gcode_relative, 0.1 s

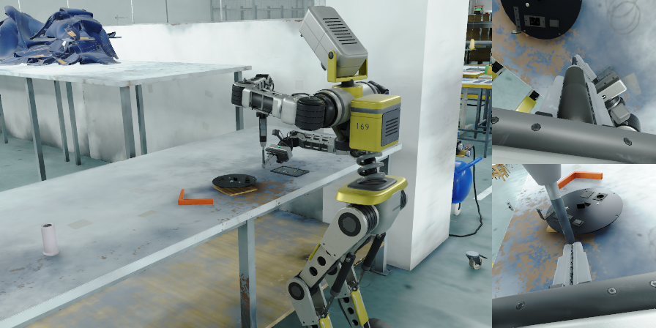R 467 -84 62, 8 92 -39, 100 -8 0, 1. L 465 -74 210, 1 0 -100, 53 -84 1, 30. Base. Camera -794 1528 649, 62 -73 -27, -77 -64 -3

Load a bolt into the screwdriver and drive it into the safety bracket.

T1 G91 G1 X0.0 Y0.0 Z0.0 A0.0 B0.0 C0.0 S0.0
T2 G91 G1 X0.0 Y0.0 Z0.0 A0.0 B0.0 C0.0 S20.3
